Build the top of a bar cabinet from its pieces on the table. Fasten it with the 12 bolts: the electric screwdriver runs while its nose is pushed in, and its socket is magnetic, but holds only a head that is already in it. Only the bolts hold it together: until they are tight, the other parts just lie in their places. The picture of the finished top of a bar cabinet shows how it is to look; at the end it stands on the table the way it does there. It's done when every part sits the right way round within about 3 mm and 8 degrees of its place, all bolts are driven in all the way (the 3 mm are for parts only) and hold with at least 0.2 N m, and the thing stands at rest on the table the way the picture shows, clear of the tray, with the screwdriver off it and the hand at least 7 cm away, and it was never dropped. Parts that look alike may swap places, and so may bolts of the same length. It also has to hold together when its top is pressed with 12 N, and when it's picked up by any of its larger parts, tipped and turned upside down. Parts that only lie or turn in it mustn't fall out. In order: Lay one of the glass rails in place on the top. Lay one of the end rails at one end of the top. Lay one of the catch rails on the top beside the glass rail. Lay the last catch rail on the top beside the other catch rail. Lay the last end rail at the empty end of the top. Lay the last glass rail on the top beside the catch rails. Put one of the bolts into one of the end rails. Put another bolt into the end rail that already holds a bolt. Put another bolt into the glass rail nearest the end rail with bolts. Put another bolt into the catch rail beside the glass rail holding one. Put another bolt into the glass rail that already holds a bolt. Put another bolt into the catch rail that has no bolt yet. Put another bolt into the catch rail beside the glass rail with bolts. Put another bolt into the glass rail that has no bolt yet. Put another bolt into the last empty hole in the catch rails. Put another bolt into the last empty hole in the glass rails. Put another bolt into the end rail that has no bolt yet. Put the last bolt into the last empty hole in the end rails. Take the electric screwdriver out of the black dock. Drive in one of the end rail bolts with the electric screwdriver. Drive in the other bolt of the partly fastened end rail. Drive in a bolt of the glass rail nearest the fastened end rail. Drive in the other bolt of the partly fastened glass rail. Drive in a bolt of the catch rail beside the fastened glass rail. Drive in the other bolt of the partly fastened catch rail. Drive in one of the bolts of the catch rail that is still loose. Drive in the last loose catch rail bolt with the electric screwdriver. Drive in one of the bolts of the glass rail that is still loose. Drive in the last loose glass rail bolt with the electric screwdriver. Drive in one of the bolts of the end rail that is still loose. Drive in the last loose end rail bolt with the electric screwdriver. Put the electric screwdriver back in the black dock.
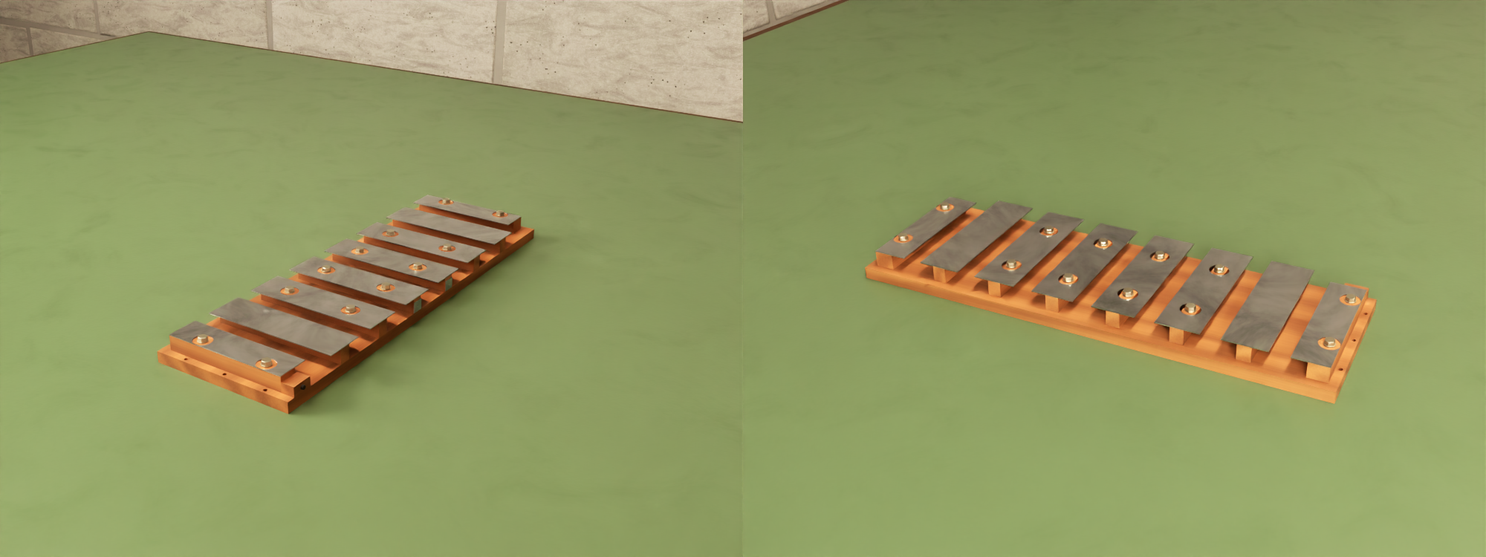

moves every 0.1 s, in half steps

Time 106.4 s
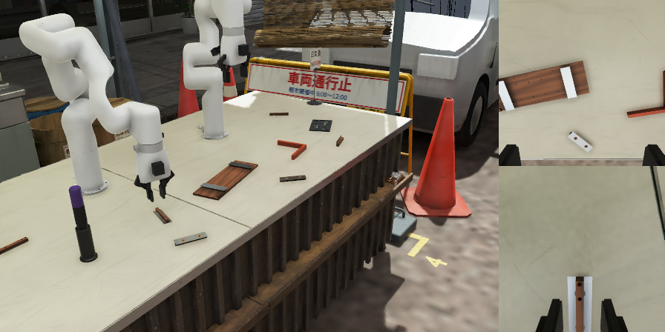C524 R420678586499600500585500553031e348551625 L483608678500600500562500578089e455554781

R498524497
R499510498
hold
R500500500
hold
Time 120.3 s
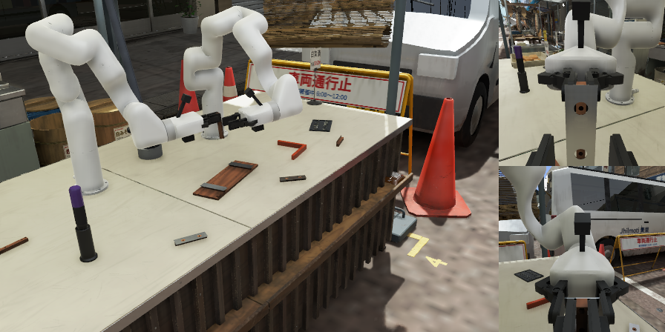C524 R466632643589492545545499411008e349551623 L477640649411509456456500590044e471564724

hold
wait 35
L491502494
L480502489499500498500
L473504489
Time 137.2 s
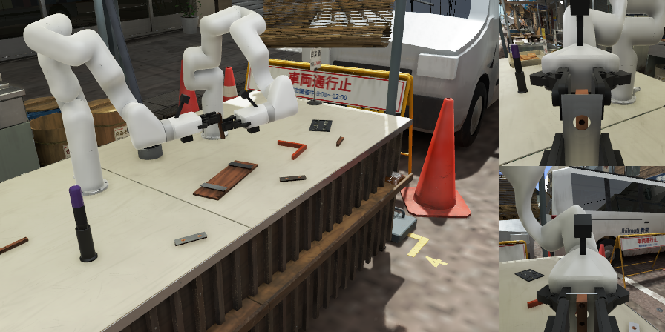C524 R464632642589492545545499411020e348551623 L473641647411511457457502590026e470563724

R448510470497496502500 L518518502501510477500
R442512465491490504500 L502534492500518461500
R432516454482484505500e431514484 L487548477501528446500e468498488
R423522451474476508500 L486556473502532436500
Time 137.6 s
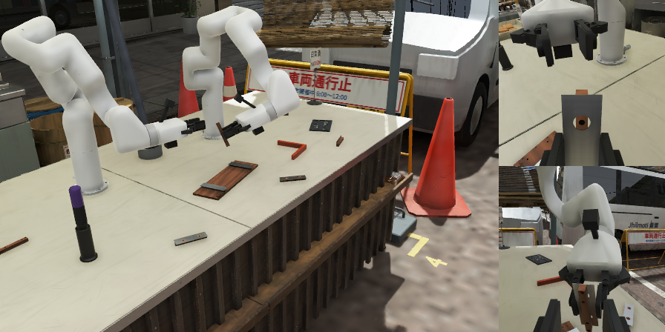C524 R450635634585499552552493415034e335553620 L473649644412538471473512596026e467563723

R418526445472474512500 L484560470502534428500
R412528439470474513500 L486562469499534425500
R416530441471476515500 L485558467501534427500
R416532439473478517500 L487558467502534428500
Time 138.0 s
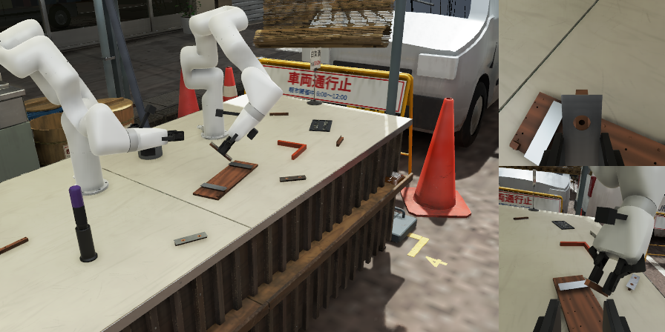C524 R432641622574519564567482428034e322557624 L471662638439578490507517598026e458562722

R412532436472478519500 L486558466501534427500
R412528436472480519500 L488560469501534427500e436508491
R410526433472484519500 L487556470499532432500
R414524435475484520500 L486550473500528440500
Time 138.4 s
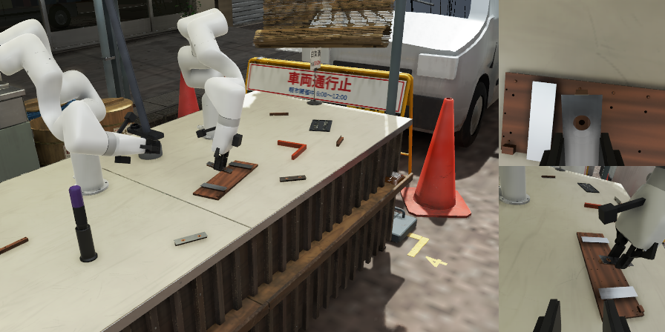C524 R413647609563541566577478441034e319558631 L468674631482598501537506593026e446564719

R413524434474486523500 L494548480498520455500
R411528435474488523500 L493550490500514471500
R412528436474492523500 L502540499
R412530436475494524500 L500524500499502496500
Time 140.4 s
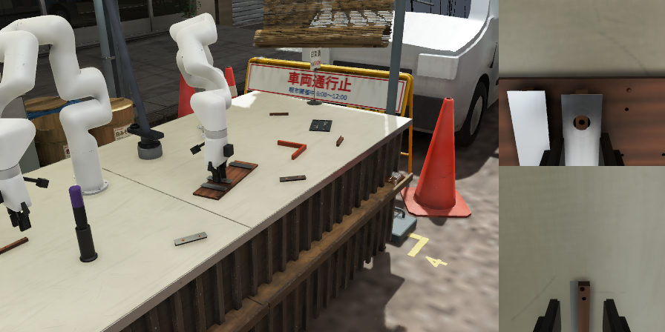C524 R327678547501600502579500439034e339552627 L467683629501600501545499589026e439569715

R491526494
R494510495497500502500
hold
hold
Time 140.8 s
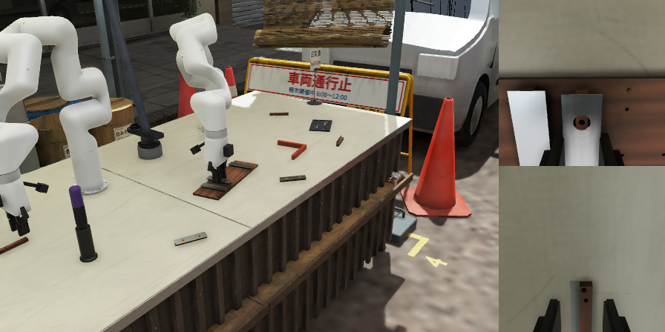C524 R326681546500600500579500439034e343552623 L467683629501600501545499589026e439569715

hold
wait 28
L500502500
L500506500
L500510500e493508493
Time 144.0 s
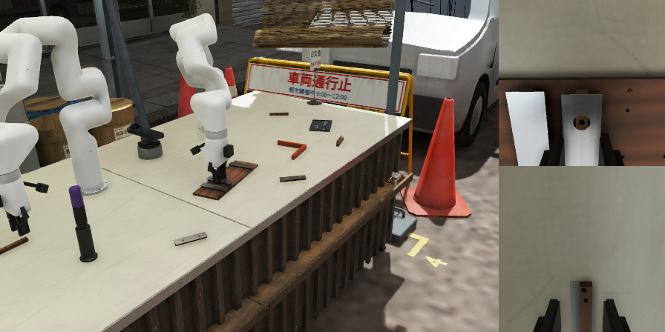C524 R326681546500600500579500439034e343552623 L467684629501600501545499589026e439569715

L499510498
L499508498
L502506499
L500506500
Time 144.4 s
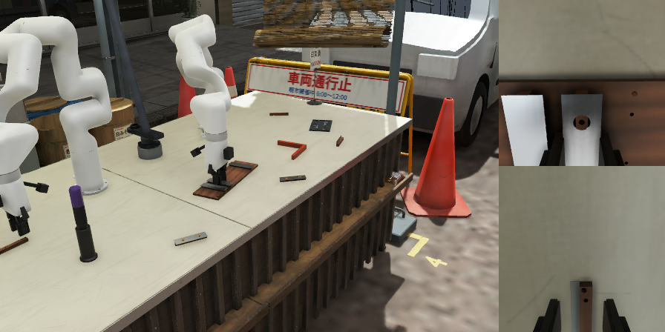C524 R326681546500600500579500439034e343552623 L467686629501600501545499589026e438570714

hold
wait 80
L500502500500500500514
R502508499 L500502500500500500503
R504520495
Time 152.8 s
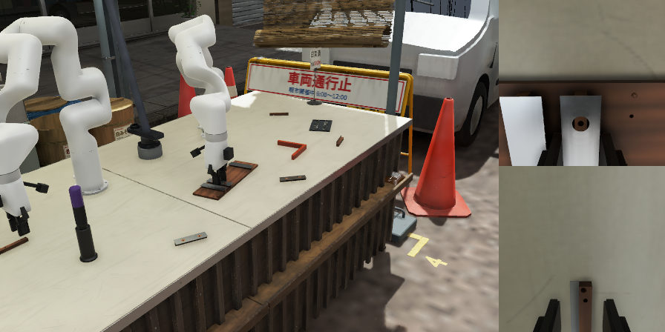C524 R327681546500600500579500439034e344552622 L467686629501600501545499589030e437570713

R503526493 L499492498
R501526494 L500480500
R499524498 L502458499
R500518500 L503436501
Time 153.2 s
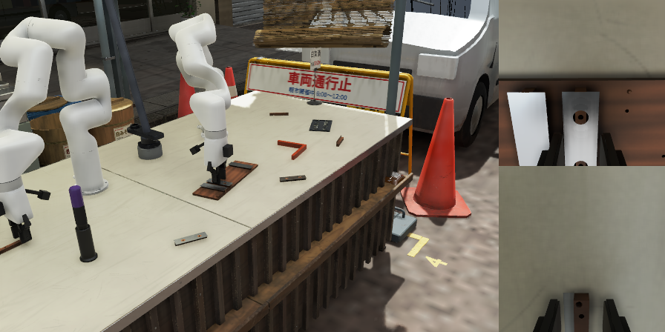C524 R327687545500600500579500439034e354554613 L467682629501600501545499589030e438568716

R499510498 L502420499
R502504499500500500466 L500420500e506476533
L500436500
L502458499
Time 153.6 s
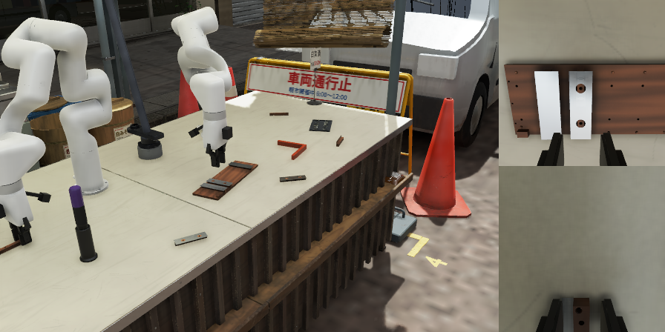C524 R327688545500600500579500438026e355554611 L467666629501600500545500589030e440563723

R500500500 L503480501
hold
hold
L499500498
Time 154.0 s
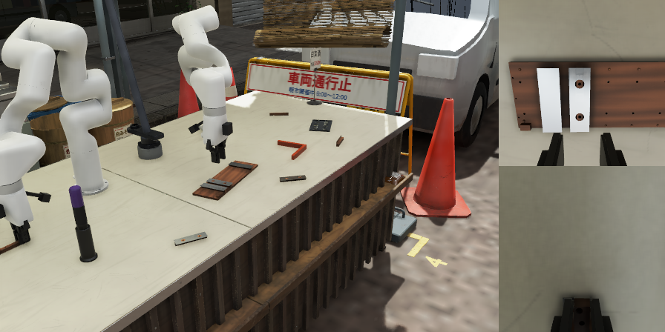C524 R327688545500600500579500439012e355554611 L467664629501600501545499589030e440562724

hold
hold
hold
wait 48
R500494500 L501498502499500503509
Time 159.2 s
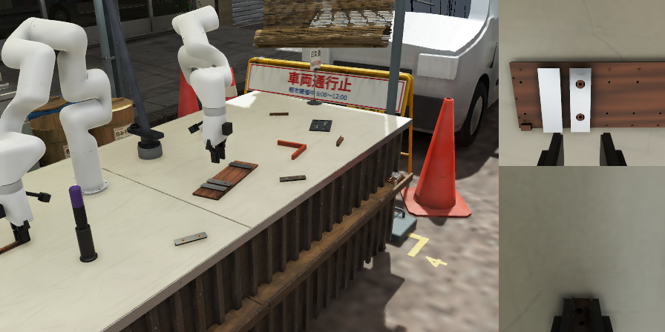C524 R327688545500600500579500439012e355554611 L467664629501600501545499589030e440562723

R502476499 L503494505500496510500
R504458499501502502500 L508488509499490520500
R514452510507506500500 L512480518501482536500
R528456522512510499500 L519472528502474552500
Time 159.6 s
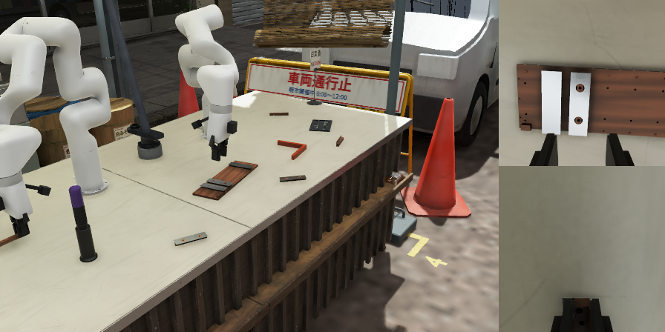C524 R329681545500600502578501437012e344552621 L468661631486599500538505592038e444561724

R547466536519518499500 L527464535500468563500
R566476549527524501500 L525456533499466569500
R580480559533528502500 L524456535498466572500
R586482565534532503500 L525454533500466573500
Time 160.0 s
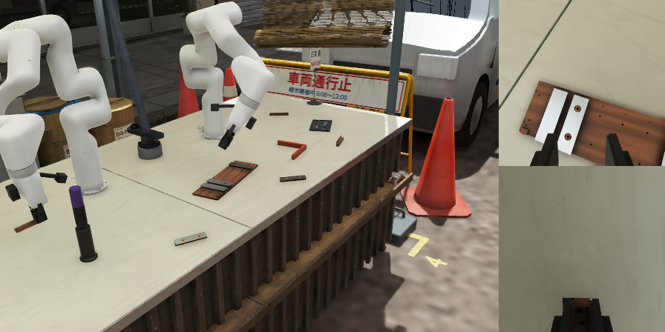C524 R341675555501598519566513426012e336552629 L474653638443582491509517598039e456560726

R588484564535534505500 L528456534500466573500e546514483
R586484562535536508500 L528456534500466573500
R590482564536538509500 L533454538498466574500
R587482566535538512500 L531454534498468572500
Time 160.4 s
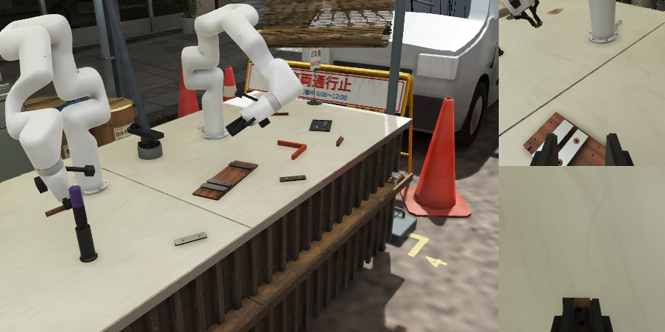C524 R359671568503591541543536417012e340552627 L480643645414543472475513596039e466562724

R587482566534538513500 L519464528499472562500
R589482565535538515500 L504472517500478549500
R588482563536540517500 L484484501500486532500
R588480564537540518500 L470496492501492519500
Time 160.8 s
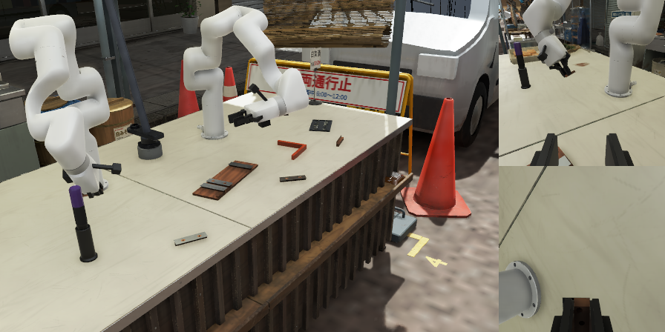C524 R377667582506579560513559421012e347551624 L481637649411512457457501590039e471564724

R588482563535540519500 L470500489
R593482567538542523500 L479502490
R589480565539544522500 L492500496
R586480562539542522500
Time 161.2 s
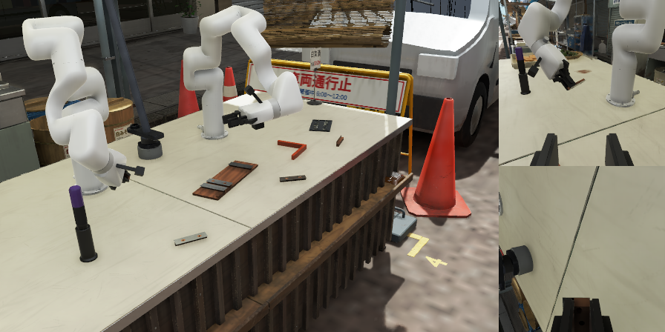C524 R396663595515564576480577439012e355552621 L477637647411509456456500590039e470563724

R588482564541542525500
R588482561541542525500
R591480561543544527500
R590480560545544527500
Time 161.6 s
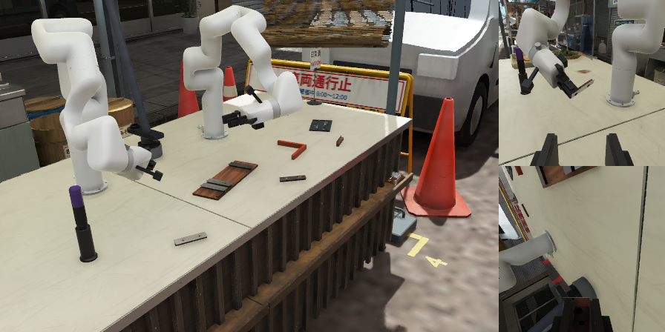C524 R414659608529544585450583474012e362553619 L477637647411509456456500590039e470563724

R590480560548544528500
R590480560548544528500
R590482560551544528500
R589482555551546528500
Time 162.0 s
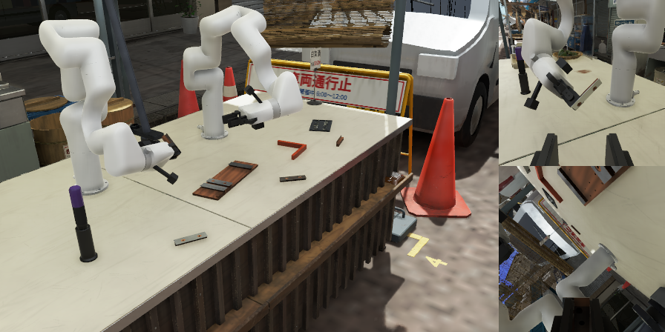C524 R433655621548522585432570520012e367554618 L477637647411509456456500590039e470563724

R587482556553546527500
R590482560555548527500
R589486558557548526500
R589486558559548525500
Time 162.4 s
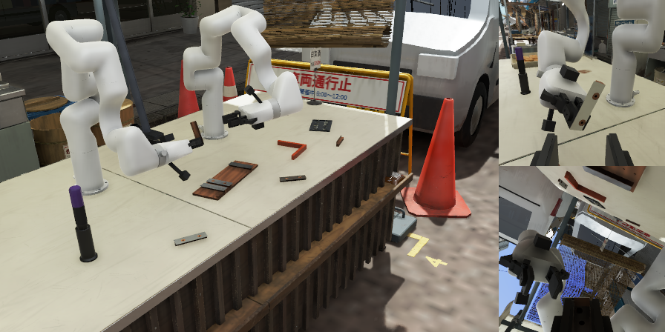C524 R452651633570502571434539564012e370555622 L477637647411509456456500590039e470563724

R580486552555548523500
R563488542547542519500
R542492529533532513500
R525496519520520508500
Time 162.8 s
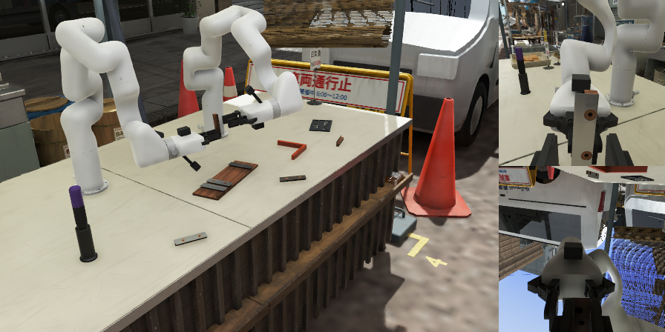C524 R465647643587492549451504587012e371554627 L477637647411509456456500590039e470563724

R512500506509510503500
R504502502
hold
hold
hold
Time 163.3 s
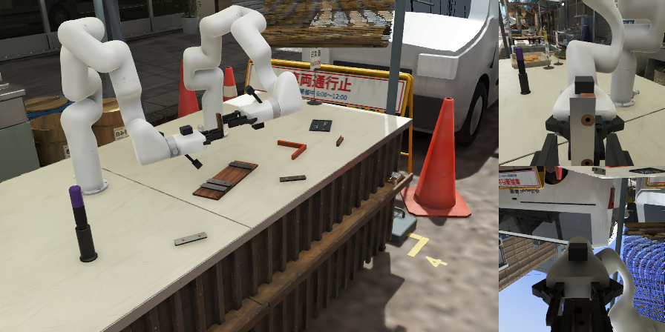C524 R467647644589492545455500589012e371554628 L477637647411509456456500590039e470563724

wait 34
L497500499
L491502497500498500500
L483506493
L479506490498498501500
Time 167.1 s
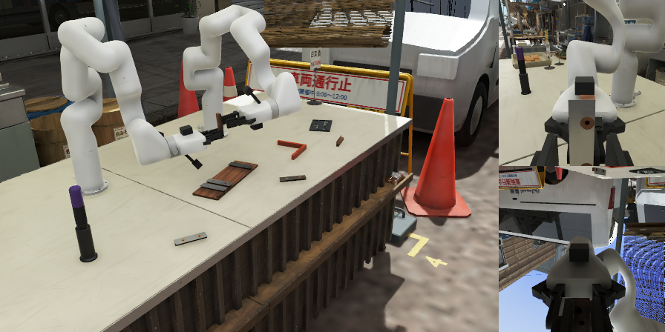C524 R467647644589492545455500589012e371554628 L475638646411509455455500589039e469563724

L479504490
L485502493
hold
hold
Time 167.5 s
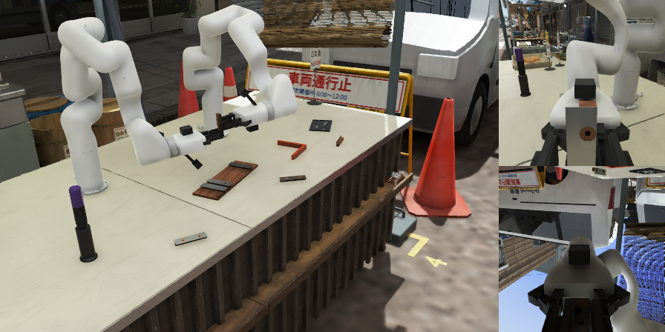C524 R467647644589492545455500589012e371554628 L472638645411508455455500589039e468563724

L503500501502500499461
hold
L500498500
hold
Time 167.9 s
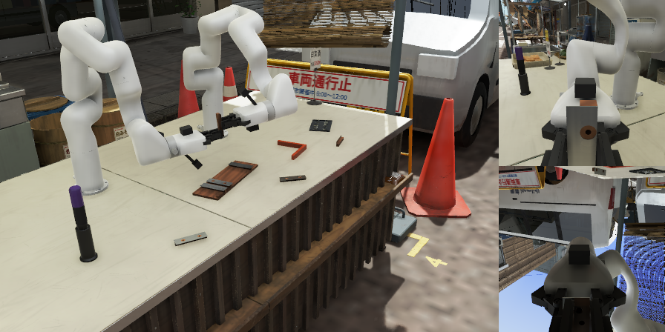C524 R467647644589492545455500589012e371554628 L472638645411509455455500589022e468562725

hold
hold
hold
hold
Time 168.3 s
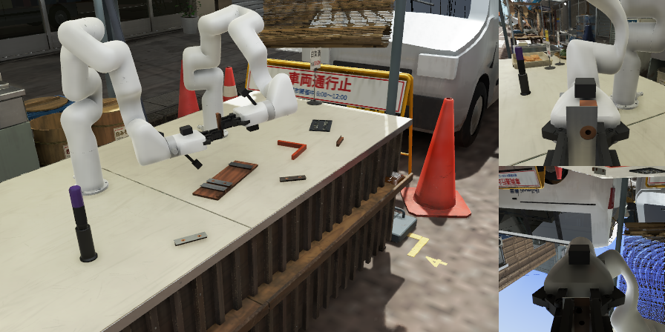C524 R467647644589491545455500589012e371554628 L472638645411509455455500589021e468562725

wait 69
L500500500
R500500500498502501514
R500500500498502501513
R500500500500500500500
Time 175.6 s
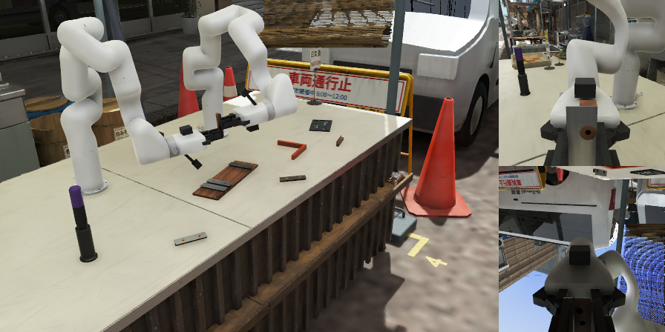C524 R467648644589492544456500590019e371554628 L472638645411509455455500589021e468562725

R501500502
R499500498 L503500501
R484500491 L516502509499502496500
R468504481498500501525 L531506520500504490500e504504495
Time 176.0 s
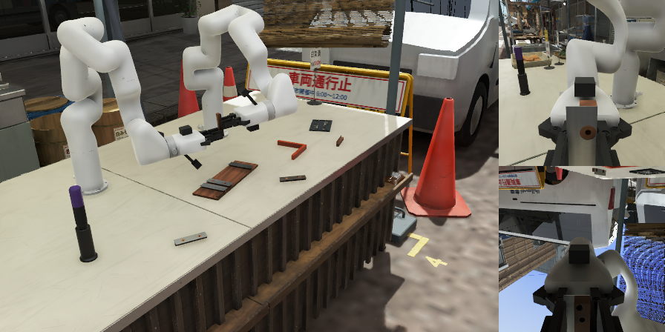C524 R465647643589492544455500589025e371554628 L473638646411510456455500589021e468563725

R465508466496500508500 L529520528500512476500
R470512450493500515500 L514538531500522461500
R482518432488500525500 L509552535500528444500
R490526415483500536500 L516558540502532433500
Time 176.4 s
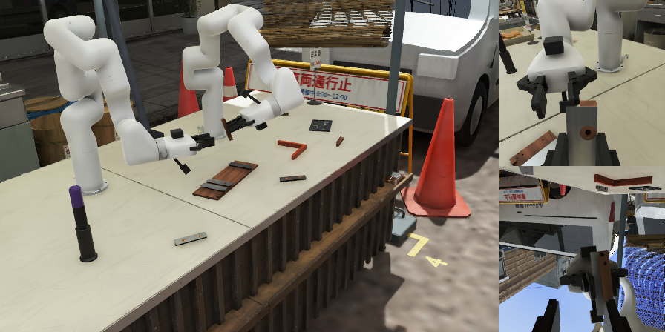C524 R459651633589504545455500590040e362552627 L478646653412533467469511594021e467561726

R496526399479500544500 L515562543502536428500
R494530397477500545500 L515562543502536428500
R496530391476500546500 L518564544502536426500
R493530398479500546500 L518562544502536426500
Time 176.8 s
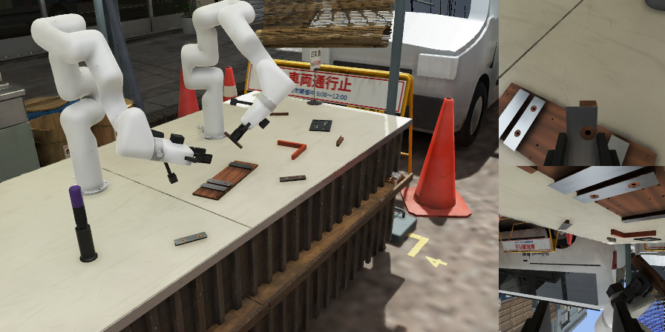C524 R457657612583538542455500589050e356551627 L482659662434574488502518598021e460556735

R496530396477502545500 L518566544502536426500
R494532397477502545500 L517564539500534427500
R492532396476500546500 L513560537501532431500
R491528402477500545500 L510552532501528441500
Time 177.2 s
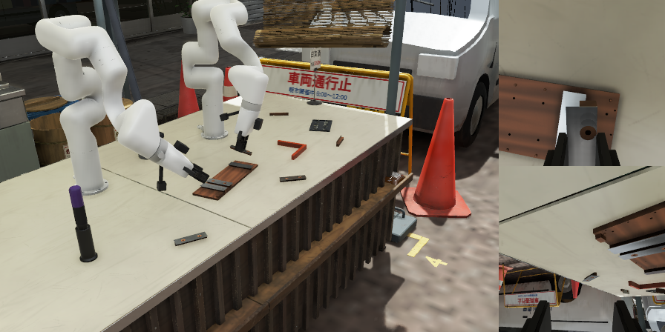C524 R456664589565569532456500590050e361552624 L486673671479598500534507594021e458552747

R492530404477502545500 L505550521500522458500
R493530398476502546500e561516487 L500550514499514474500
R492532396477500548500 L500538507498506487500
R492528396479500546500 L499526503
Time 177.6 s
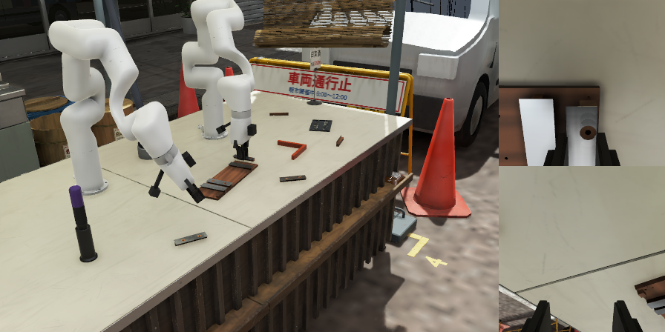C524 R454670568539590519457500590050e373556621 L487682674500600501545499589021e457553746

R493528398477500545500 L500512500
R493528402479500544500
R493532420482500537500
R492538435484502530500
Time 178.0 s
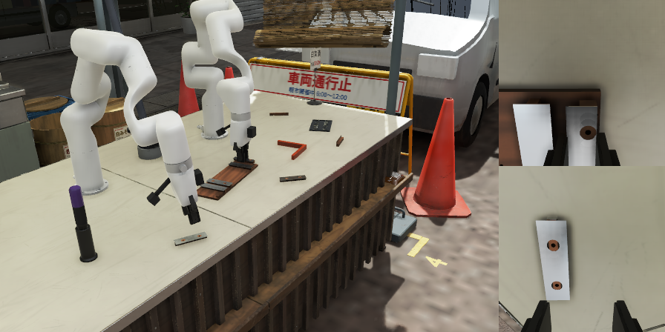C524 R452676547509600505457500590050e389564617 L487684674501600500545499589021e456553744

R497538463491500518500
R502532482496500508500
R500520493
R500508500498500501500
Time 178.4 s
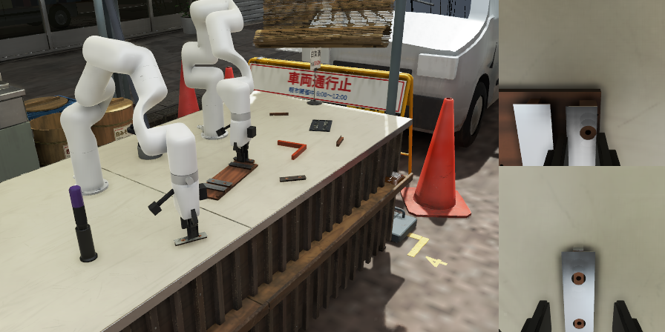C524 R451683542500600501458500591050e396570616 L487684674501600500545499589021e456553744

R500500500
hold
hold
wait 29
L502502499
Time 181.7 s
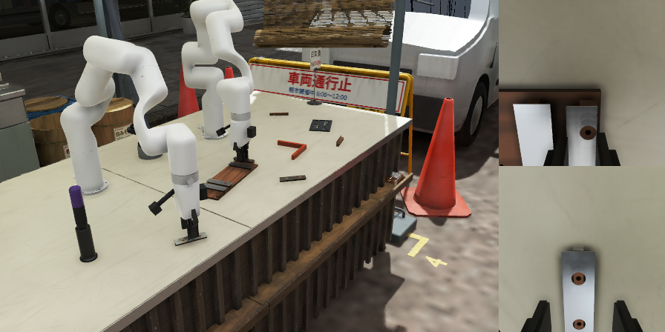C524 R451683542500600500458500591050e396570616 L487684674501600500545499589021e456553744

L503506498
L503510498
L502510499
L499506498
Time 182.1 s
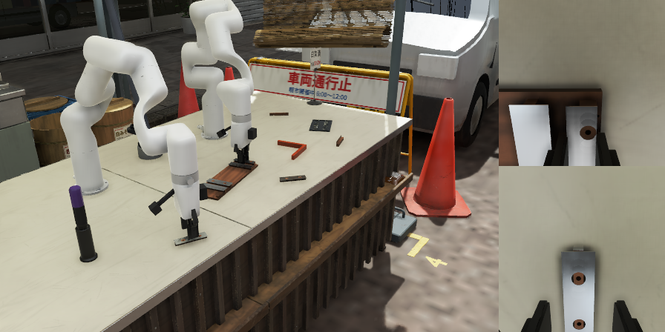C524 R451683542500600500458500591050e396570616 L488685674500600501545499589021e456553742

L499504498
hold
hold
hold
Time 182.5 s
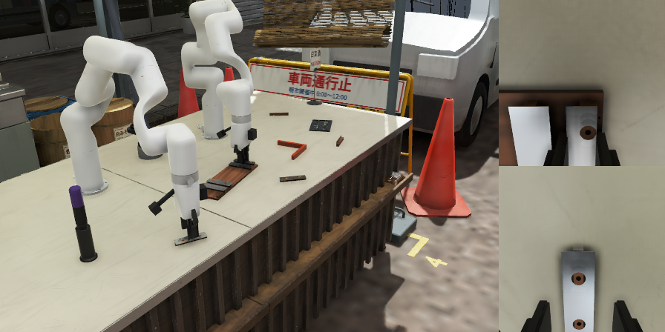C524 R451683542500600500458500591050e396570616 L487686674500600501545499589021e455554741

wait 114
L500500500500500500514
R501506497 L500500500500500500503
R501516494502500499500
R501524494 L501488497
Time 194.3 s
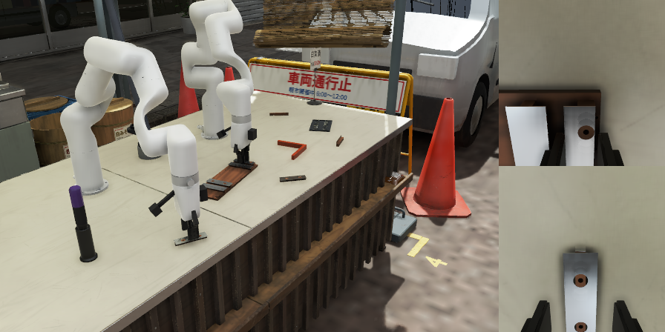C524 R452684541500600500458500591050e397571615 L487686674500600501545499589024e455554741

R501522497 L502470499500500500507
R503514501 L505454504500496500500
R500506500499500498460 L506448515500490500500
R501500497499500498460 L513460537501476502500
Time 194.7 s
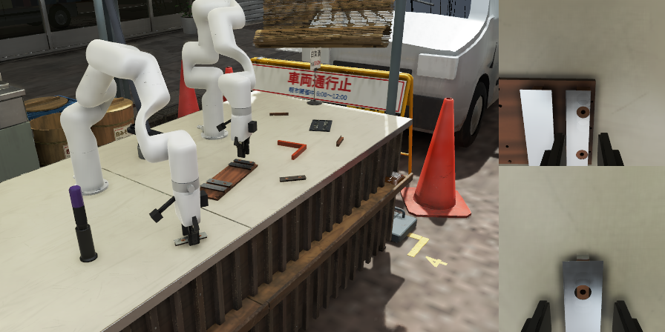C524 R452688541500600500457500590050e399573614 L488677675501600500542499591030e458552752

R500498500500500500460 L521482558504460502500
R498500501500500500460 L528496580504446502500e520500571
R500500500500500500465 L531498590502438503500
L534500598502434503500
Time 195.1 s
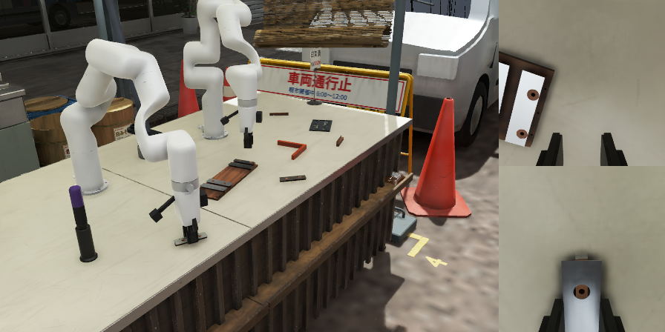C524 R452688541500600500457500590027e398572614 L494675690499600501506499600031e462552768

L530500600504434502500
L530498600504434502500
L529496599503436501500
L532498602503434501500
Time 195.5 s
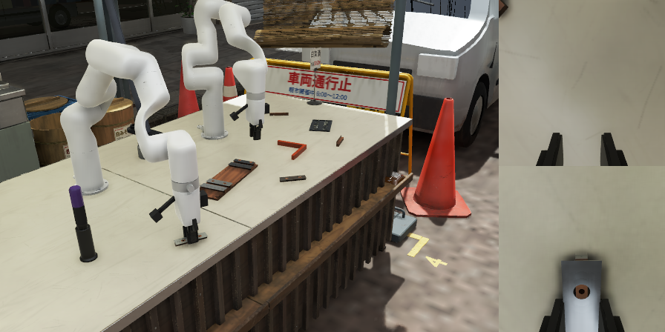C524 R452688541500600500457500590026e398573614 L501674712496600501457497590031e456555786

L532502599504436502500
L535502600504436502500
L532502599504436499500
L533500601504434499500
